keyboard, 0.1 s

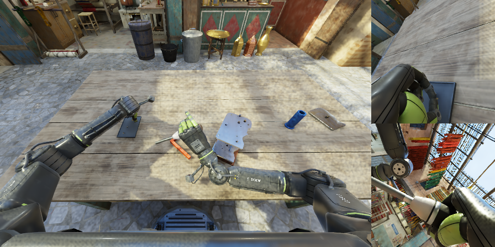R -9 407 339, -26 15 95, -55 -84 -2, 0, tips 15 43 122, 21 49 125, 4 44 121, -12 47 122, -27 89 109. L -284 543 484, -6 100 3, 60 6 -80, 0, tips 18 -39 106, 20 -51 108, 6 -45 63, -10 -43 56, -22 -41 51. Base. Head 0 50. Camera 574, 0 77 64, 100 0 0

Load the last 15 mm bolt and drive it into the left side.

L> d1 r1 s2 e2 j1
